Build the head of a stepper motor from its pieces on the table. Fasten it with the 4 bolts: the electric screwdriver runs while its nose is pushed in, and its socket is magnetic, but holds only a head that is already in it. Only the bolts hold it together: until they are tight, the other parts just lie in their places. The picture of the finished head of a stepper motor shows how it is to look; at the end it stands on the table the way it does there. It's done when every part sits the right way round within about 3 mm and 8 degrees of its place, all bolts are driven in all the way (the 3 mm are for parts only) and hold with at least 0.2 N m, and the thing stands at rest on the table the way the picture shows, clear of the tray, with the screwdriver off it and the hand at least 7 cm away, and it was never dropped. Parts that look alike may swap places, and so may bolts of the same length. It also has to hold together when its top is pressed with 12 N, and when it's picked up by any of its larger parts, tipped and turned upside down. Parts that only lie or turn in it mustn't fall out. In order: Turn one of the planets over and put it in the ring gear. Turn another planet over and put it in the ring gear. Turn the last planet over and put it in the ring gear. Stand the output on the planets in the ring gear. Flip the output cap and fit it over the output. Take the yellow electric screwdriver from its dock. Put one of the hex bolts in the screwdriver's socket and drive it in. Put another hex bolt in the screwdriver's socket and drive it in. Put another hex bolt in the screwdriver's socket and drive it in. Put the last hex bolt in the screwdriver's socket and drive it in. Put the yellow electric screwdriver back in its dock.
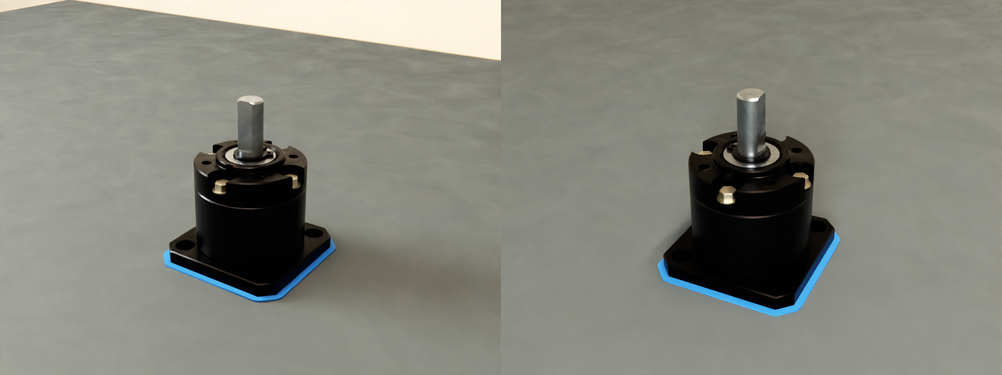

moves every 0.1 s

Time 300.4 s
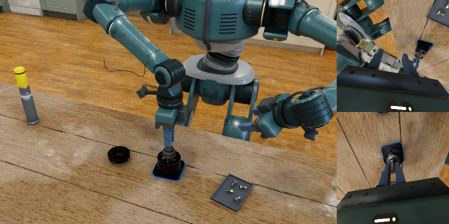C534 R502646429500600500528500596014e453563480 L554623427462561570435536433053e631581438

R500504501
R500505500501500500500
R500506500
R500507500
R500506500
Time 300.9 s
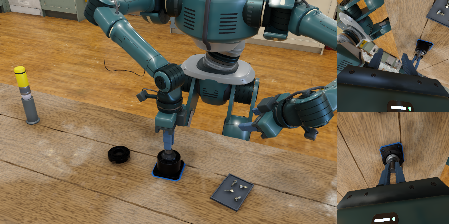C534 R502649429500600501528499596014e454565479 L554623427462561570435536433053e631581438

R500506500
R500506500
R499505500
R500504500
hold
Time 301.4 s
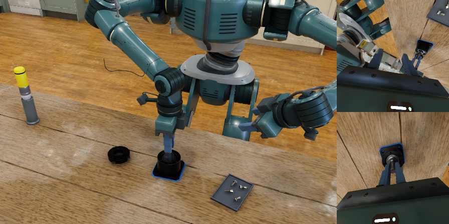C534 R502651429500600501528499596014e454566479 L555623427462561570435536433053e631581438

hold
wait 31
R499502500500500500516
hold
R500502500
hold
